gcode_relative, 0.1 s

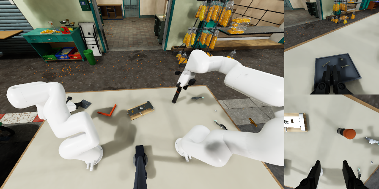R 399 -350 289, 0 0 -100, 37 -93 0, 52. L 501 572 33, 66 -56 -50, -64 -76 0, 6. Camera -83 -6 805, 65 -5 -76, -8 -100 0

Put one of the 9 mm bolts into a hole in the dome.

T2 G91 G1 X0.1 Y-0.1 Z2.8 A0.0 B0.0 C0.0 S3.7
